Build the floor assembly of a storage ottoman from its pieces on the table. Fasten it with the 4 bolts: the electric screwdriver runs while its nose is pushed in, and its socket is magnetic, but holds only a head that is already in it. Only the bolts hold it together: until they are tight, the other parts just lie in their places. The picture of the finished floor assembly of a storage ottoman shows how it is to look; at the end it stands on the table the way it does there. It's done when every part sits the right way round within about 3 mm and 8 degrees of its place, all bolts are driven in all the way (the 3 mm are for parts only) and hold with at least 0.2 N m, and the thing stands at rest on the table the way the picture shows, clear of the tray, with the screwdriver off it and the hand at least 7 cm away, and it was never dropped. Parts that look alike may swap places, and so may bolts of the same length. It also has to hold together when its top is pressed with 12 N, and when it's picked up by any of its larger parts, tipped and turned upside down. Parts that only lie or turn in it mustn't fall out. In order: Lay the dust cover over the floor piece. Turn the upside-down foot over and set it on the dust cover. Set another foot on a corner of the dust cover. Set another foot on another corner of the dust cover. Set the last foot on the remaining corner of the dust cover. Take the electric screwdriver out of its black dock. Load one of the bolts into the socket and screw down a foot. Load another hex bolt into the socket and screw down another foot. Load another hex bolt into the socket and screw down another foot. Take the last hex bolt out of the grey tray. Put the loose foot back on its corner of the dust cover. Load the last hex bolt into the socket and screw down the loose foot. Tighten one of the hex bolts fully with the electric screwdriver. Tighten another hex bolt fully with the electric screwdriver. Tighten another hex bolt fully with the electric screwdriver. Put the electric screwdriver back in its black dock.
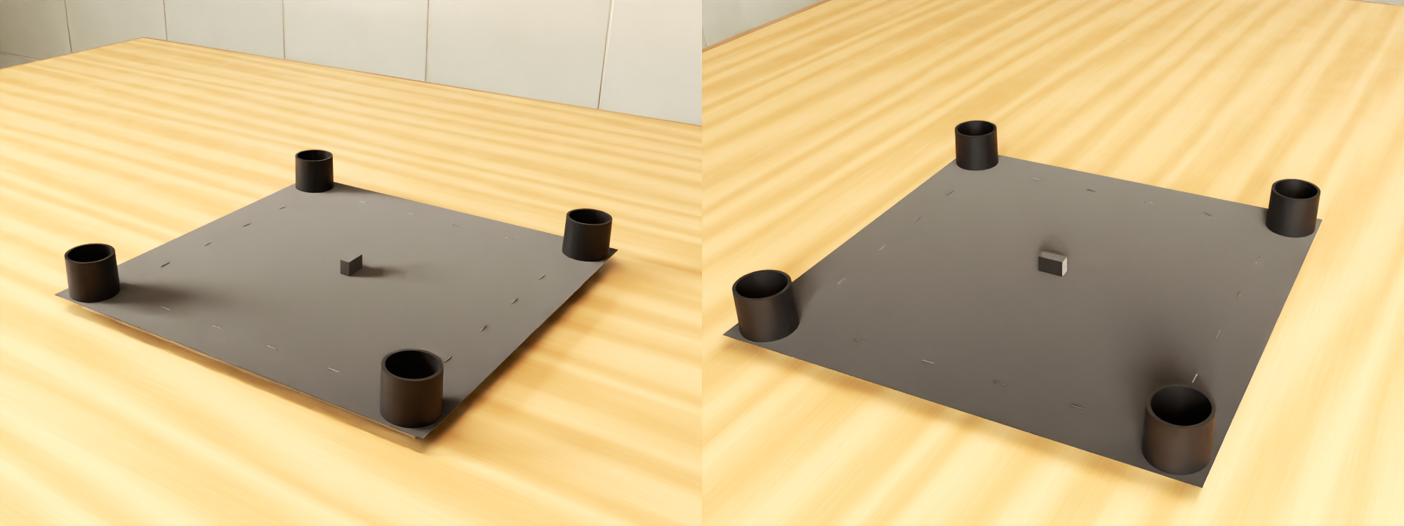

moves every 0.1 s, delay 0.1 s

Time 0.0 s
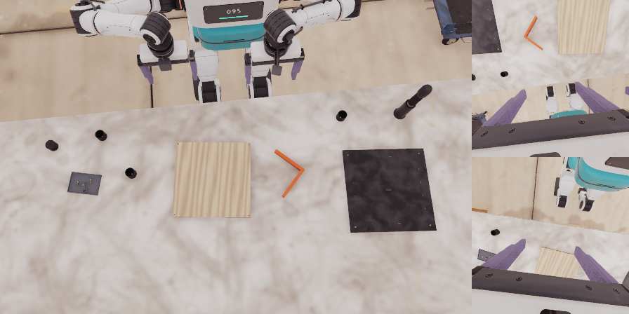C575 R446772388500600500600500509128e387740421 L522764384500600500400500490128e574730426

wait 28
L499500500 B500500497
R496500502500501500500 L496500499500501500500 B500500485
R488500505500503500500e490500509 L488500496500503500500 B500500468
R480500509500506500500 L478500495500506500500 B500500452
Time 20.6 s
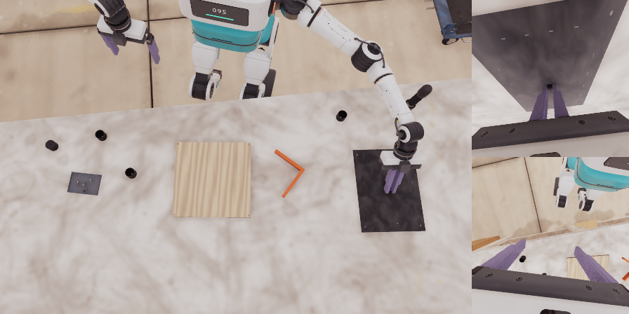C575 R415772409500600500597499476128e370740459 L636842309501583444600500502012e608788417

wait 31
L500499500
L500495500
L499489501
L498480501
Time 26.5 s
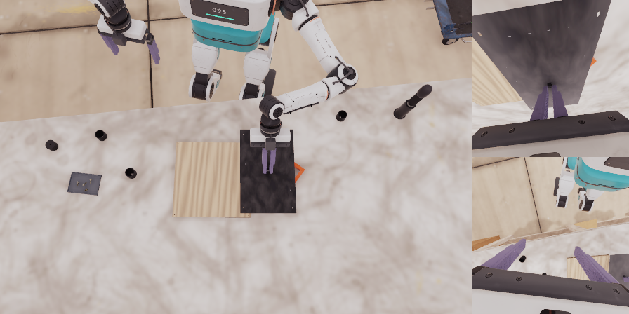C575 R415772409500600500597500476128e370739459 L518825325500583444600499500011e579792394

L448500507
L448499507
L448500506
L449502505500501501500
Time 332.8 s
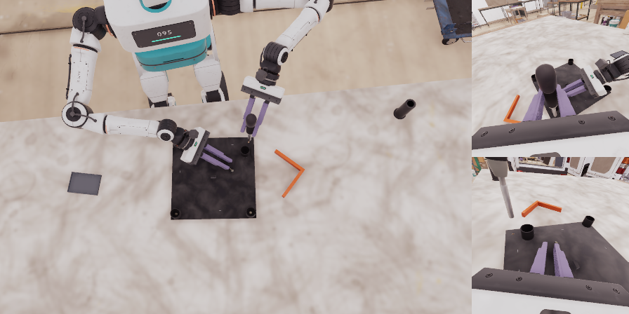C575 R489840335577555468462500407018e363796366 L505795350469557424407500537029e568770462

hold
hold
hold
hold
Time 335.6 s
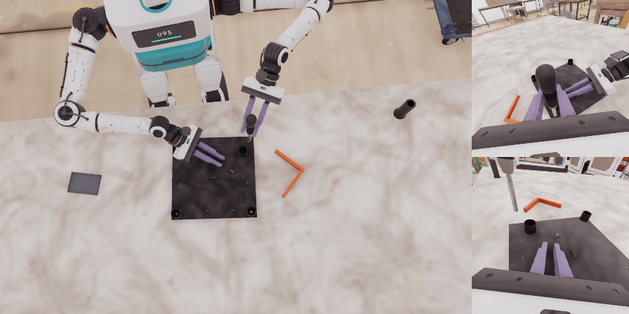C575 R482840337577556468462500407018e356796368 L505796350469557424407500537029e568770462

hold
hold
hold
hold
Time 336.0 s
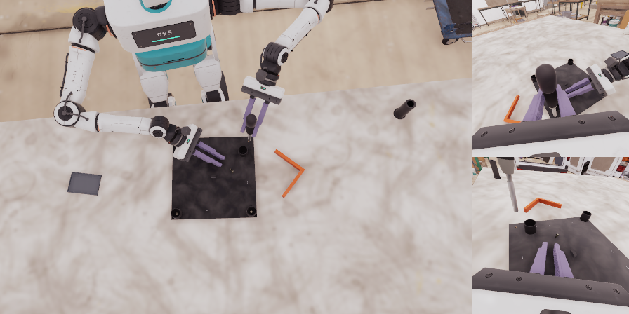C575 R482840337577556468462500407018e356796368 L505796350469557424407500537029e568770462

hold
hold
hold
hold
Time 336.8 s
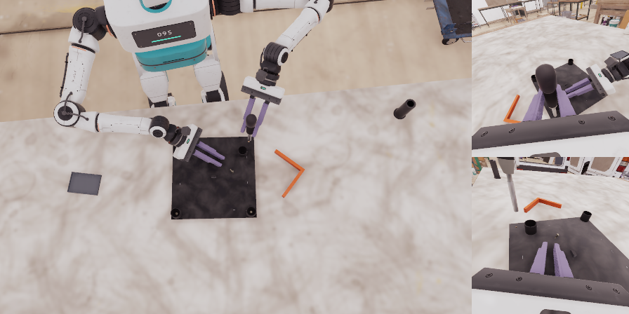C575 R482840337577556468462500407018e356796368 L505796350469557424407500537029e568770462

hold
hold
hold
hold
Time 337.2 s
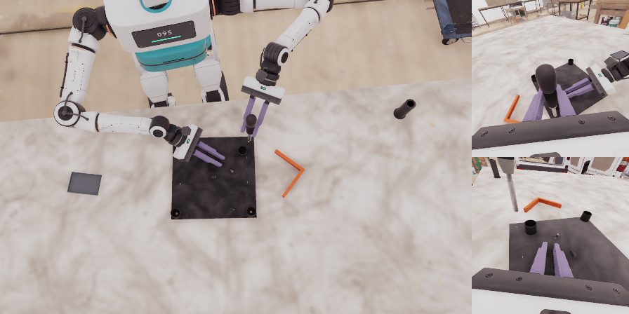C575 R482840337577556468462500407018e356796368 L505796350469557424407500537029e568770462

hold
hold
hold
hold
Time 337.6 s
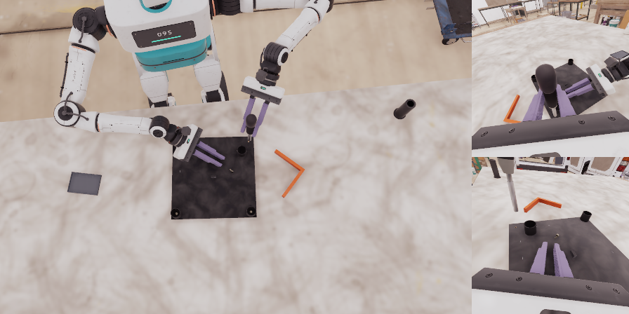C575 R482840337577556468462500407018e356796368 L505796350469557424407500537029e568770462

hold
hold
hold
hold
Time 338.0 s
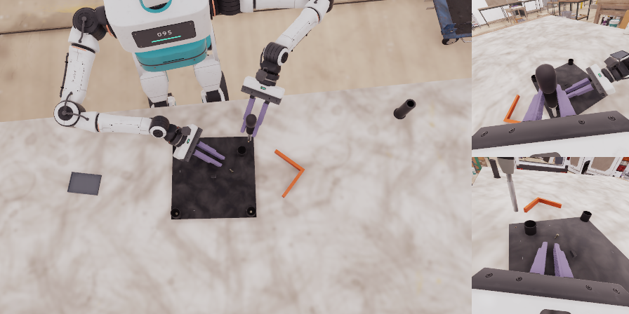C575 R482840337577556468462500407018e356796368 L505796350469557424407500537029e568770462

hold
hold
hold
hold
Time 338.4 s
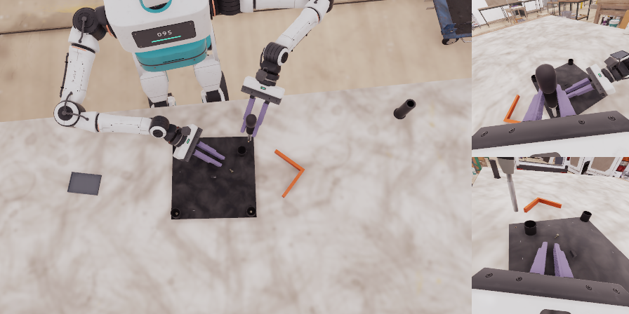C575 R482840337577556468462500407018e356796368 L505796350469557424407500537029e568770462

hold
hold
hold
hold
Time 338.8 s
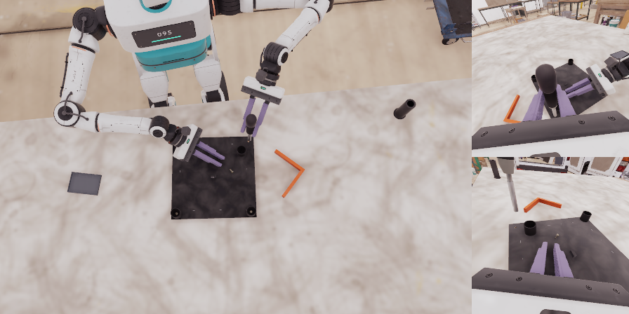C575 R482840337577556468462500407018e356796368 L505796350469557424407500537029e568770462

hold
hold
hold
hold
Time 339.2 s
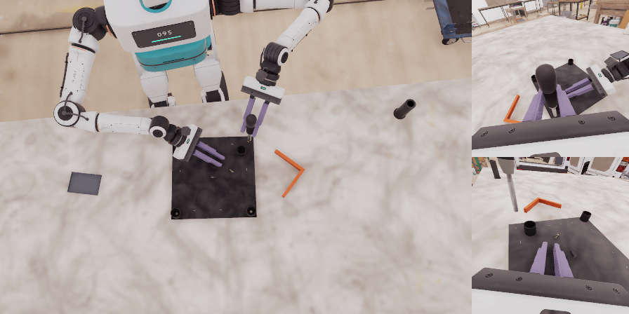C575 R482840337577556468462500407018e356796368 L505796350469557424407500537029e568770462

hold
hold
hold
hold
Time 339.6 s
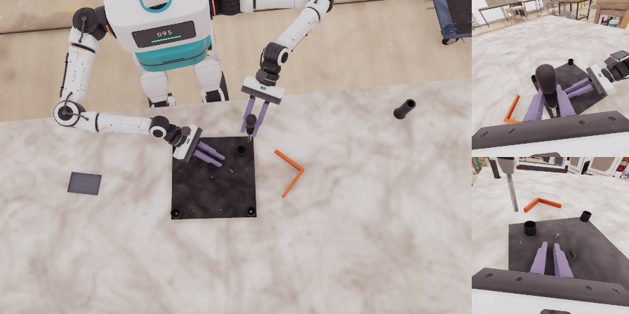C575 R482840337577556468462500407018e356796368 L505796350469557424407500537029e568770462

hold
hold
hold
hold
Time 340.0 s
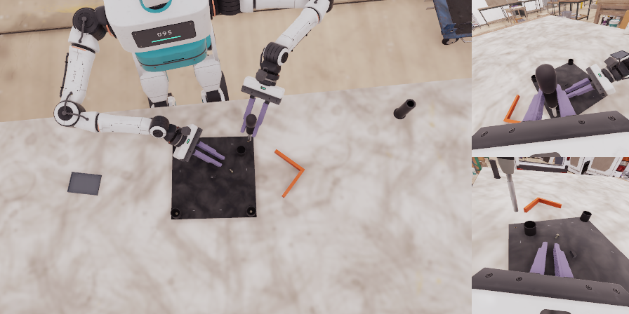C575 R482840337577556468462500407018e356796368 L505796350469557424407500537029e568770462

hold
hold
hold
hold
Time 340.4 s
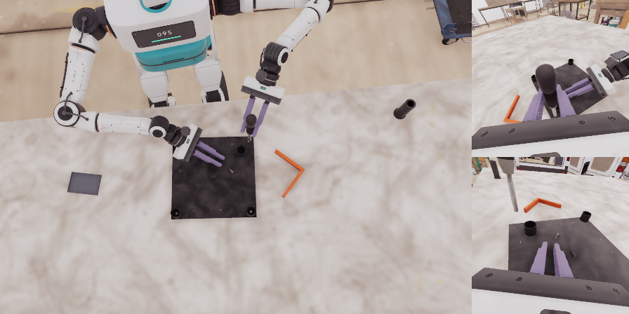C575 R482840337577555468462500407018e356796368 L505796350469557424407500537029e568770462

hold
hold
hold
hold
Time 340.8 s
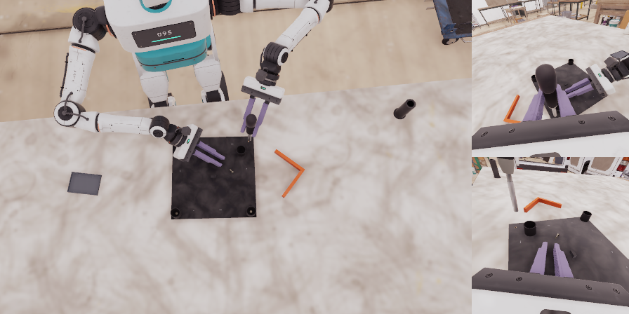C575 R482840337576556468462500407018e356796368 L505796350469557424407500537029e568770462

hold
hold
hold
hold
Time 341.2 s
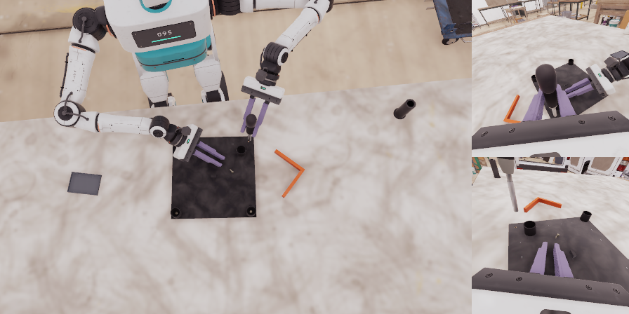C575 R482840337577556468462500407018e356796368 L505796350469557424407500537029e568770462

hold
hold
hold
hold
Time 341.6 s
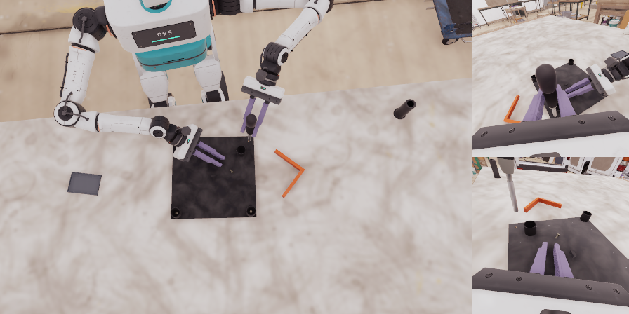C575 R482840337577556468462500407018e356796368 L505796350469557424407500537029e568770462

hold
hold
hold
hold
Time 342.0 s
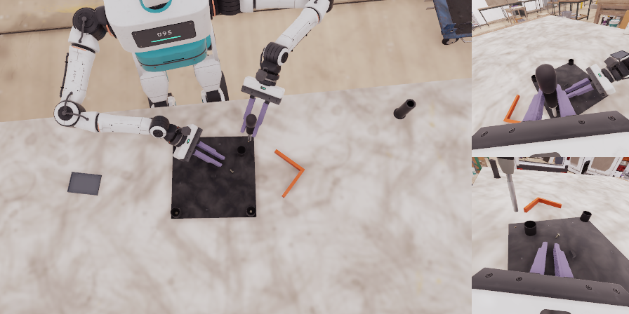C575 R482840337577556468462500407018e356796368 L505796350469557424407500537029e568770462

R499508500
R499504500 L501495499
R499498500501500502503 L502490499500499500500
R501485500501500502500e503483495 L507481498500496500500
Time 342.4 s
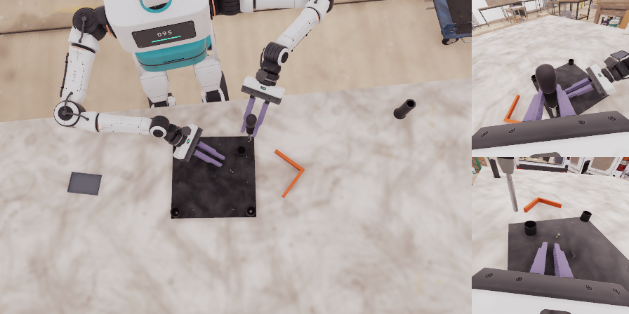C575 R482840337576557468462500408018e356795367 L506795349469557424407500537029e568770462

R504470501501500503519 L513473496499492500500
R511466504503500507500 L521475494499487500500
R518471508505499512514 L527481492500484500500
R522480511506499515500 L530488492500483500500
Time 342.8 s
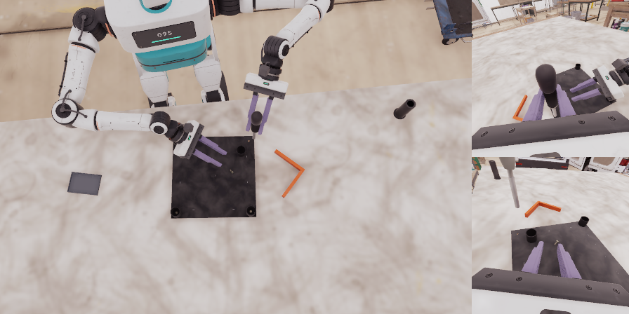C575 R484830338573562470462500408037e360786365 L511786348479557421403500526029e567768460

R522488513506499516507 L530491492500483500500
R522492513506499517500 L530493492499482500500
R522493512506499517504 L530493493499482500500e498492493
R520500511506500514500 L531493494500483500500
